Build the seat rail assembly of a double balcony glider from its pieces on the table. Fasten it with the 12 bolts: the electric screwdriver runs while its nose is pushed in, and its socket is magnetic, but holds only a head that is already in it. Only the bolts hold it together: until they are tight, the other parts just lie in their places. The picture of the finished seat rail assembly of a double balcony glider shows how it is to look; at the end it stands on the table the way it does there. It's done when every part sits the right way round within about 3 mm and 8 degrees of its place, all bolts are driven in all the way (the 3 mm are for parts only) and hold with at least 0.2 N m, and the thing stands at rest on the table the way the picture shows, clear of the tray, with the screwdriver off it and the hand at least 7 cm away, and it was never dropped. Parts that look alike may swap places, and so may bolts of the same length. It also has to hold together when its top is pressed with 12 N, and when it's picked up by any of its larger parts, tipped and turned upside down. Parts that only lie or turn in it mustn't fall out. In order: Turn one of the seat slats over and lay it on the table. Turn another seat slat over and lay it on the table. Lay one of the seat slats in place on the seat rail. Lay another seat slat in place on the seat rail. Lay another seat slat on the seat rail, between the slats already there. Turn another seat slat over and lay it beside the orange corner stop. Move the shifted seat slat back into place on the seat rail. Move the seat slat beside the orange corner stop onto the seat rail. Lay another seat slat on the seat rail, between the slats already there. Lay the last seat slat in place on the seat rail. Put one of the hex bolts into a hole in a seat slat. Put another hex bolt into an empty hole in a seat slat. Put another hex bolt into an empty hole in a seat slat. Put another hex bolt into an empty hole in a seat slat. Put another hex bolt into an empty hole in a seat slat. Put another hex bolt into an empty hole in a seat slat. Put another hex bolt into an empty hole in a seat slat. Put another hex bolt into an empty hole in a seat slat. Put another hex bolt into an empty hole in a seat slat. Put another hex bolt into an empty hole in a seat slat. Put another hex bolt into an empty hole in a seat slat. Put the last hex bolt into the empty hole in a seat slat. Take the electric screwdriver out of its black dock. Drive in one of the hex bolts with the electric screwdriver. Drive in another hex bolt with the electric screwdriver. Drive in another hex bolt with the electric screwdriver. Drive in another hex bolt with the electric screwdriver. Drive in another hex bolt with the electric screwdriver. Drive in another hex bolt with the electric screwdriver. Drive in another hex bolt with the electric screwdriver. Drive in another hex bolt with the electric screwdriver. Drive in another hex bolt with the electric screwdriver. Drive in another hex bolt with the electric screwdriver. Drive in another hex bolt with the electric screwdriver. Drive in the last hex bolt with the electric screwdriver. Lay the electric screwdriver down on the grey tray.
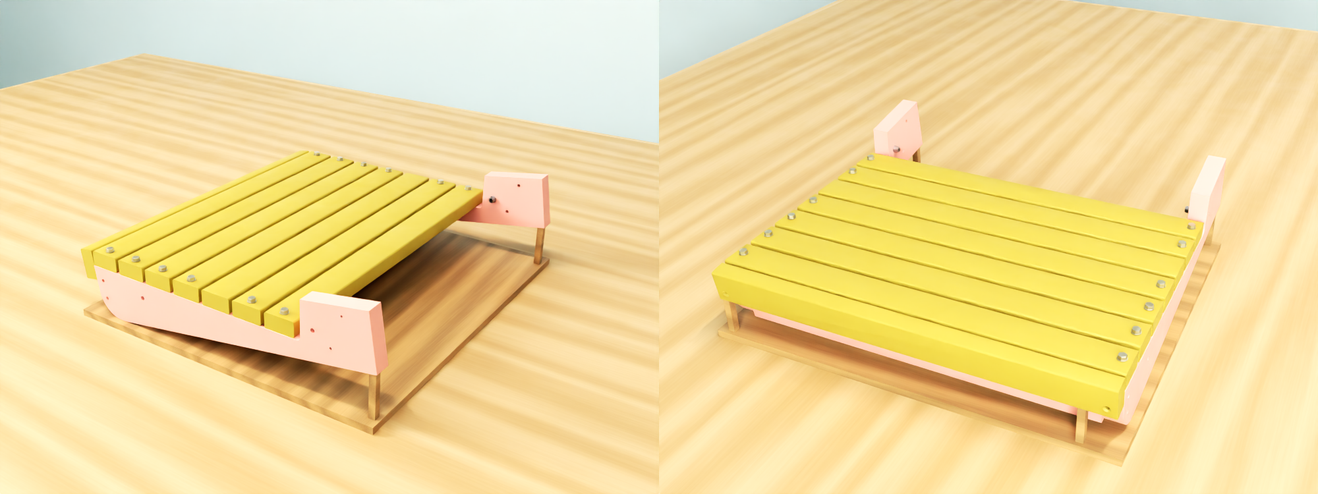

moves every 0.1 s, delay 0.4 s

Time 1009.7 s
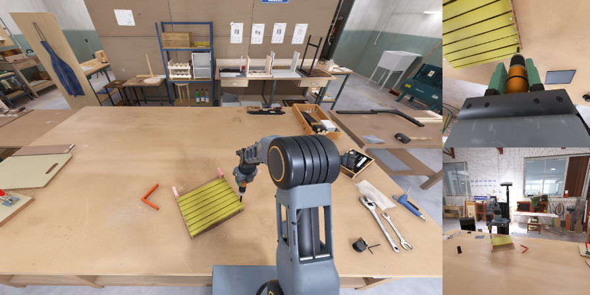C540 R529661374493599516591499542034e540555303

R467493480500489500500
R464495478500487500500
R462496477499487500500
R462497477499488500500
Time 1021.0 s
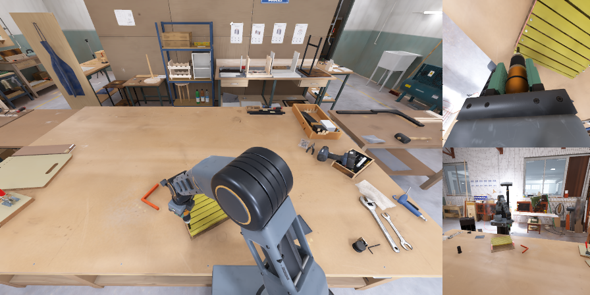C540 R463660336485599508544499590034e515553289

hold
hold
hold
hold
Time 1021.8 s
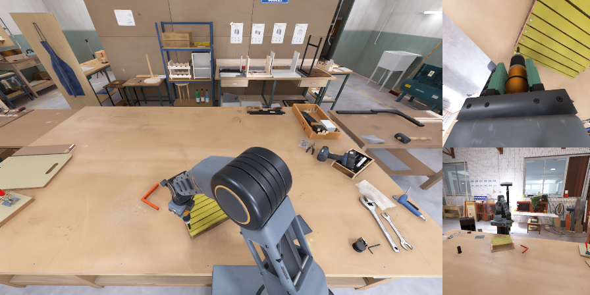C540 R463660336486599508544499590034e515554289

R501503500
hold
hold
hold
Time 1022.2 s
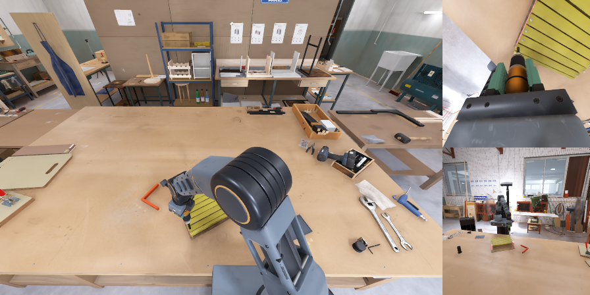C540 R463660336485599508544500590034e515554289

R500503500
hold
hold
hold
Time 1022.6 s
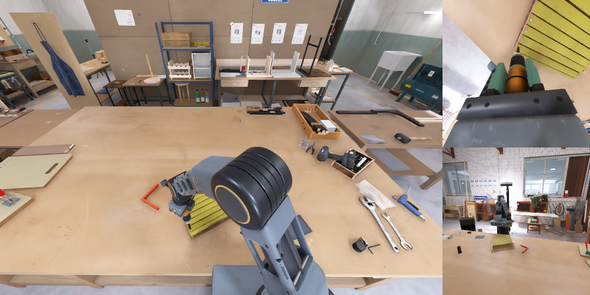C540 R463660336485599508544500590034e515554289

hold
R501503500
hold
hold
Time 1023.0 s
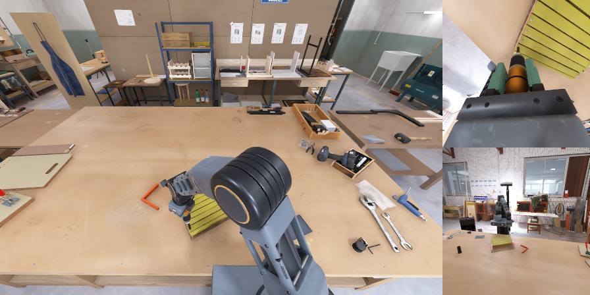C540 R463661336485599508544500590034e515554289

R500503499
hold
R500503500
hold
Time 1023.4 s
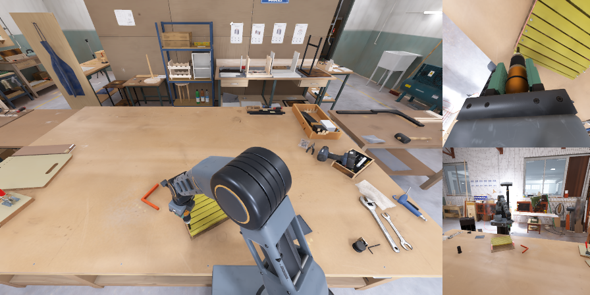C540 R463661336485599508544500590034e515554289

R501503500
hold
R500503500
hold
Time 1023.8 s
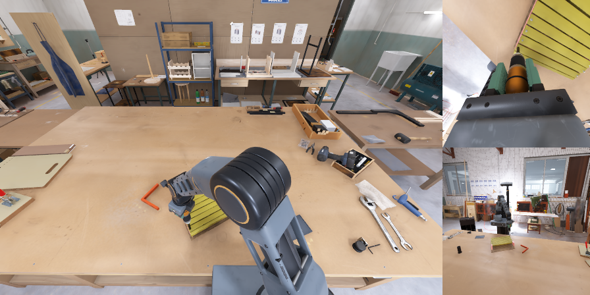C540 R463661336486599508544499590034e515554289

R500504500
hold
hold
hold
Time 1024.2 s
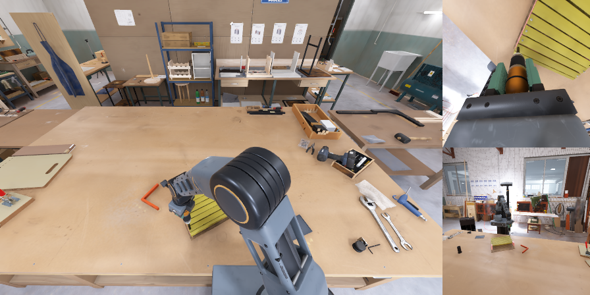C540 R463661336486599508544499590034e515554289

hold
hold
R501503500
hold
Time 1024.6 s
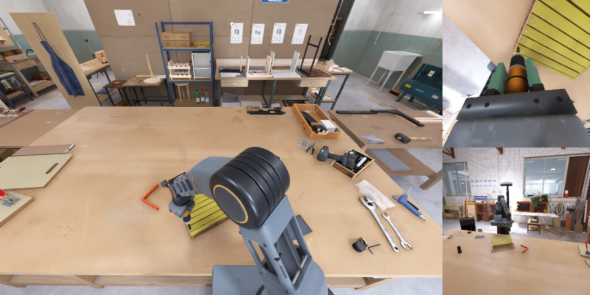C540 R463661336486599508544499590034e514554289

R500503500
R500504500
hold
hold
